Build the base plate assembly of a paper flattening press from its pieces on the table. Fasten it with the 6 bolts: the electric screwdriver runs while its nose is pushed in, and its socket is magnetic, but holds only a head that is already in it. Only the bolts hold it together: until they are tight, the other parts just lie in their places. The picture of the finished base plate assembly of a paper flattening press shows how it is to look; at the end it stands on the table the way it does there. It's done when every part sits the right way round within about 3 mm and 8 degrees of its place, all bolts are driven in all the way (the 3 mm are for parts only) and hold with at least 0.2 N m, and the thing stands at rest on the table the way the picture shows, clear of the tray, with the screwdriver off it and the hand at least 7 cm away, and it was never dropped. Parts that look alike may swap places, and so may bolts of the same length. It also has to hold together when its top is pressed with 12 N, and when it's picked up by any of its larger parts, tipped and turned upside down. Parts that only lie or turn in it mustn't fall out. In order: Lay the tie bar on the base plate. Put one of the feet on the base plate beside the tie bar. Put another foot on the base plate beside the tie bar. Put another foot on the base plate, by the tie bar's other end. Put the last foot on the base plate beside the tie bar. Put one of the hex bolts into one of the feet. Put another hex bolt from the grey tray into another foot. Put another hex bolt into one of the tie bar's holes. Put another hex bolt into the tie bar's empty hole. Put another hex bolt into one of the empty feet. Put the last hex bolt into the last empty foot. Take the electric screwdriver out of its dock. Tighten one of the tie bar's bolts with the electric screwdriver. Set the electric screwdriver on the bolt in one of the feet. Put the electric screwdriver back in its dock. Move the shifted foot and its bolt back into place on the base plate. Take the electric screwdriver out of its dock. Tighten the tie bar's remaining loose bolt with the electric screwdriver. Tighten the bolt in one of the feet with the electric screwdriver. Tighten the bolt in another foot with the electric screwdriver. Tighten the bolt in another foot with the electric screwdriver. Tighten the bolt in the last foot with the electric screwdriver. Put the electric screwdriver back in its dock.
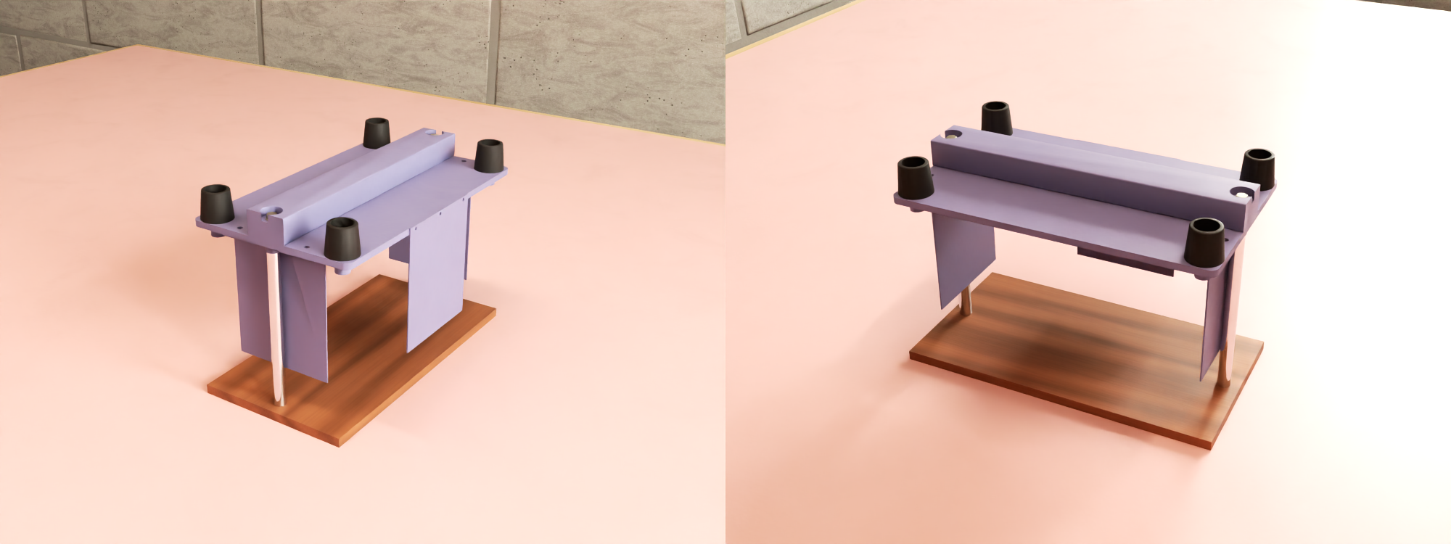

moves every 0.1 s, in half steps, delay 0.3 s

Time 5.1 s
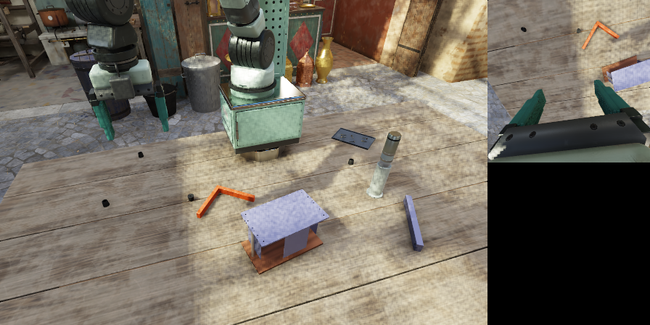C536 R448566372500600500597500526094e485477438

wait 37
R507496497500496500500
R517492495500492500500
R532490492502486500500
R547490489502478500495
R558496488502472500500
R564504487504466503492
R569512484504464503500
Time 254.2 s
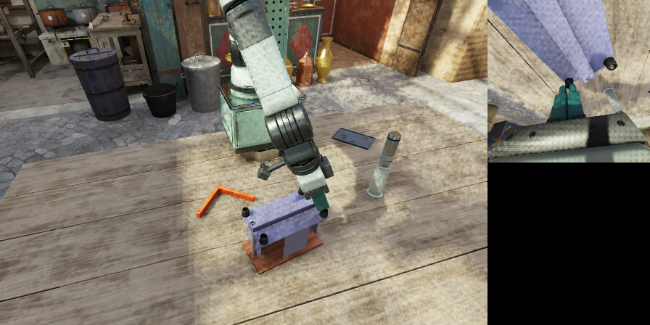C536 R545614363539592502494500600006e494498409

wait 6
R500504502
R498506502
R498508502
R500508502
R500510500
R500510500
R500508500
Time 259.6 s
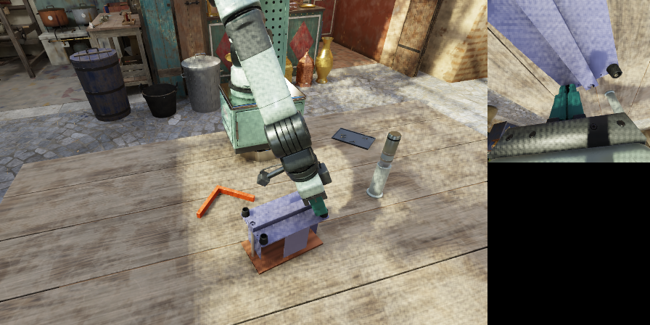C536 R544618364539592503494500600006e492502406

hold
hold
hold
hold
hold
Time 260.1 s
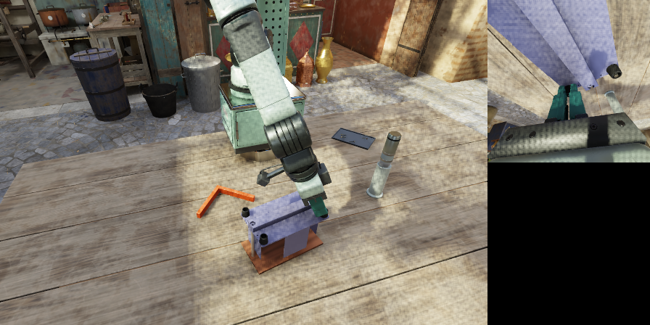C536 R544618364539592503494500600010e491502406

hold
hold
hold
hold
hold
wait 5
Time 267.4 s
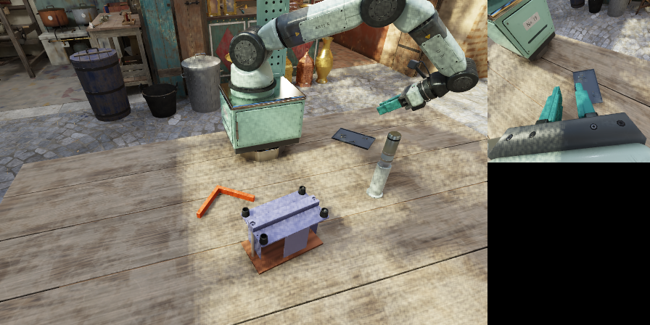C536 R620610473437562547560501580028e590526450

R513594544507508508500
R510596533505506505500
R506582522
R501562513502502500500
R501538506
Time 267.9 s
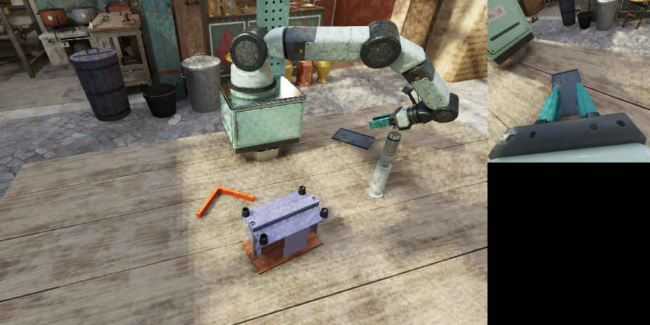C536 R623632487435551556565501576031e597549454

R502518500
hold
R500502500
hold
hold
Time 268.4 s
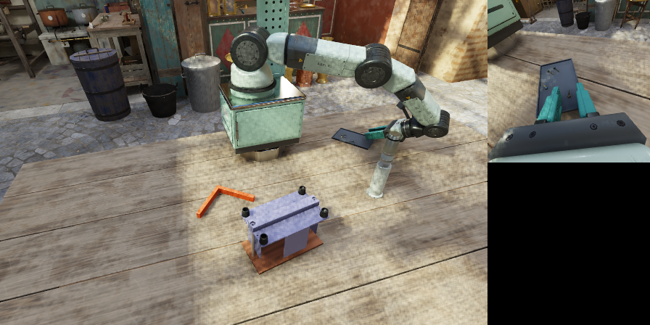C536 R624644489435550557566500575031e597565458

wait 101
R498500500500498500490
R496502499500496500500
R496502501500492500483
R496506501500492500500
R496508501500494500500
R495508503500496500500
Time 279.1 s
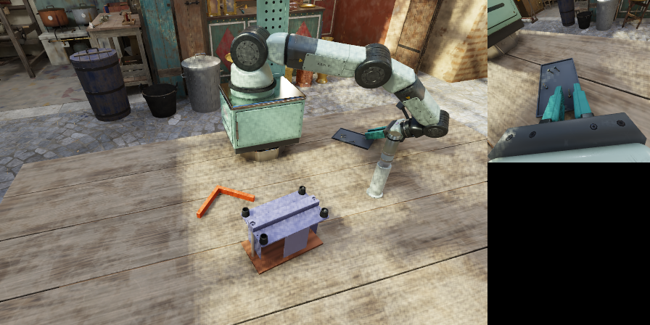C536 R623645489433550555564500577012e597566459

R495508503
R496508501
R498506502
R498506502
R500500500
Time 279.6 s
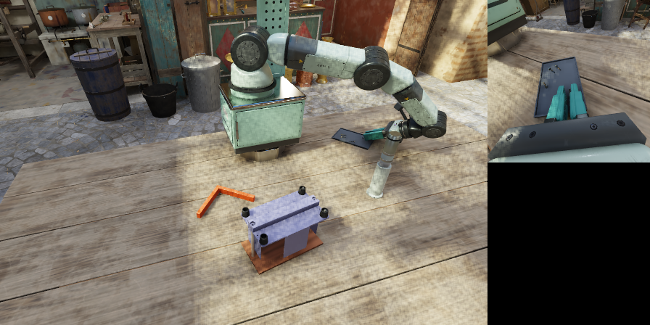C536 R622647490432550553561500579012e597568460

hold
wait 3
R500500500500500500488
hold
hold
hold
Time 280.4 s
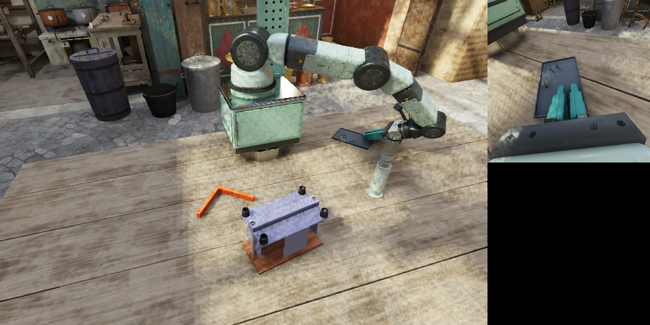C536 R622647490432550553561500579012e597568460

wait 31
R500494500
R500486500
R501468496
R499444494
R495422485498502498500
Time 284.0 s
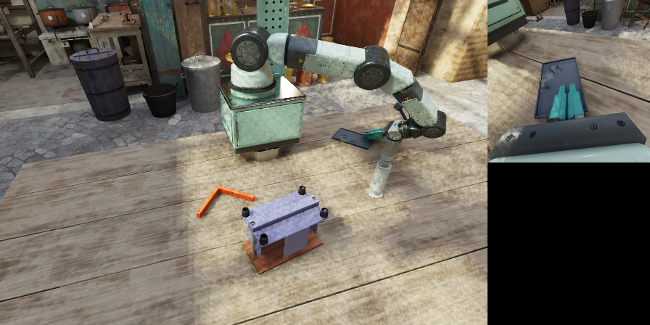C536 R622646490432550553561500579006e597566460

R491410474495506495500
R489408463493508492500
R487410456491508492500
R486418450490510490500
R482424439488514487500
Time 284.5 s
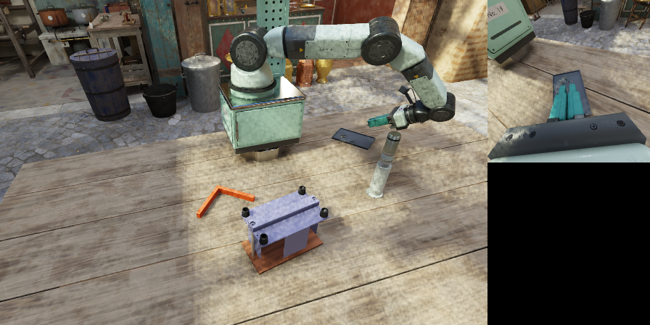C536 R621627485435554554564500577006e596547455

R482428431486516487500
R485430423484516487500
R485436417483518484500
R479448414481518484500
R476456409479520485500
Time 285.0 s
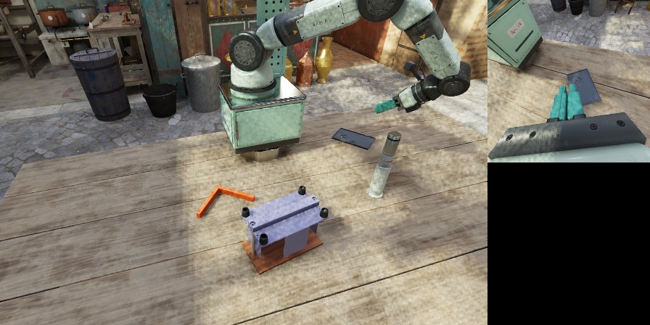C536 R616606469449566555573500568006e585518446

R476462409477520485500
R473466406475522484500
R465466403475522484500
R458472405474522486500
R453480412474522488500
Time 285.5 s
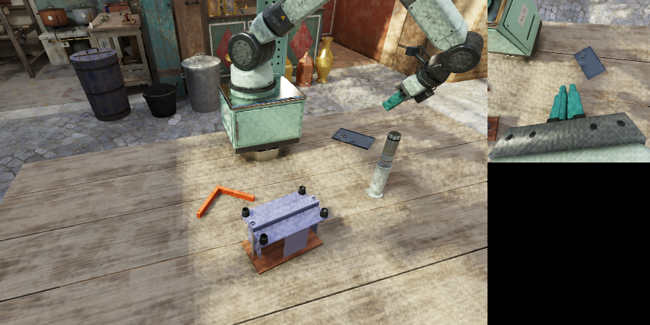C536 R610593445470583547585500553006e568497441

R449484414471522490500
R447486420471522490500
R441492420471522490500
R437498421471522492500
R432502424471522494500
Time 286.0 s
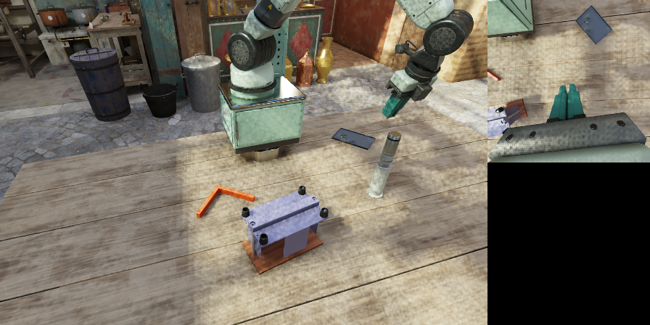C536 R596586417491596526595500532006e549482443

R425502427470522496500
R424506435470522498500
R419514440470524498500
R418522444470522498500
R418528450471522500500
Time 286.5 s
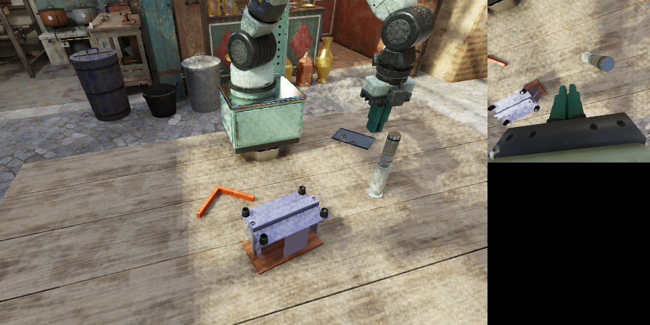C536 R579586399500600503599500513006e540476446

R420534455473522503500
R422542455473520503500
R429554459475518503500
R442566463479516504500
R457568471483512503500
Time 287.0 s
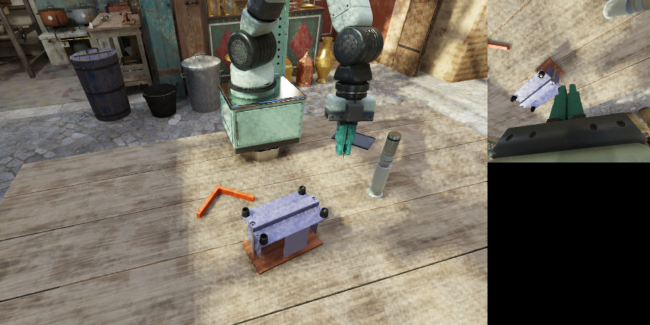C536 R555595383497596474599500490006e537475446

R474562480489506502500
R484552488495504503500
R493534494498502502500
R498516500
hold
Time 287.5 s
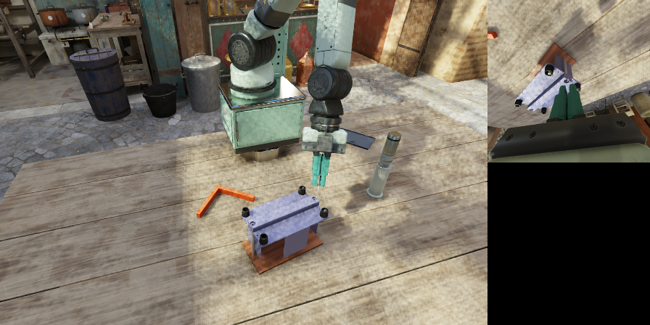C536 R544611376493592462598500481006e548483438

R500502500
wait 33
R500502502
R500504502
R500508502
R500510502
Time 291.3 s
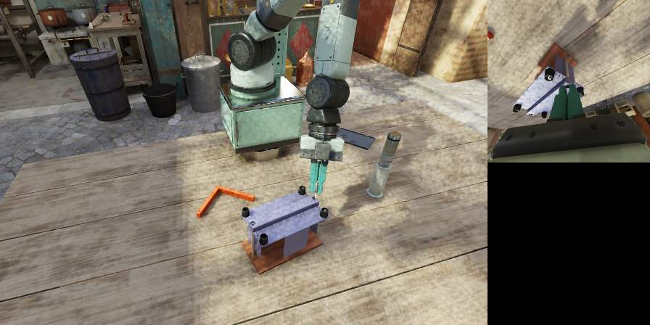C536 R544614376492592462598500480006e551487435

R500510502
R500508500
R500506500
R500504500
R500504500
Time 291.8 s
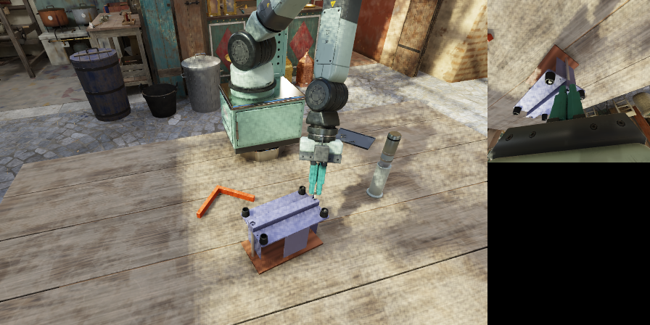C536 R543616377492592462598500480006e553489434

R500500500
hold
hold
hold
hold
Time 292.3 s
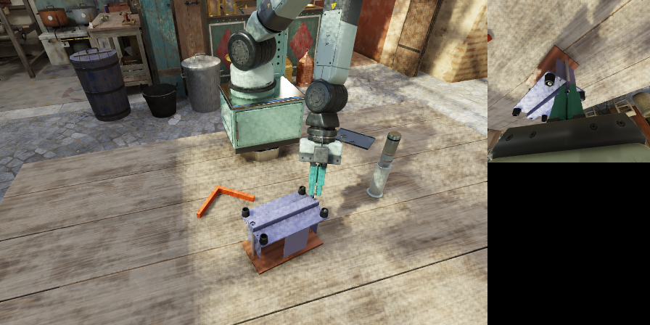C536 R543617377492592462598500480006e553489434

hold
R500502500
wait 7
R500500500
R500498500
hold
R500500500
